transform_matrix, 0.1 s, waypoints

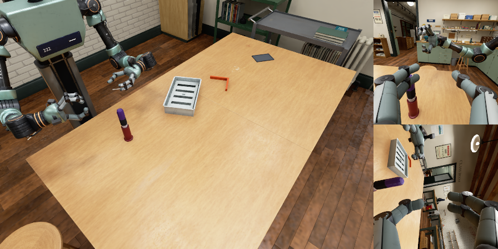R 583 -155 316, 35 94 4, 11 -8 99, 40, tips 0 -29 129, 12 28 131, -12 28 131. L 498 41 267, 9 -99 -7, -100 -9 -1, 64, tips 0 41 146, 12 -40 146, -12 -40 147. Base. Camera 1319 -387 877, -45 52 -72, 76 65 -1
right matrix: -0.930 0.111 0.350 0.583 0.343 -0.082 0.936 -0.155 0.132 0.990 0.039 0.316; gripper: 0.040; thumb: 0.000 -0.029 0.129; index: 0.012 0.028 0.131; middle: -0.012 0.028 0.131
left matrix: -0.002 -0.996 0.092 0.498 -0.070 -0.091 -0.993 0.041 0.998 -0.008 -0.069 0.267; gripper: 0.064; thumb: 0.000 0.041 0.146; index: 0.012 -0.040 0.146; middle: -0.012 -0.040 0.147
base: 0.000 0.000 0.000

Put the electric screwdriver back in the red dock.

done
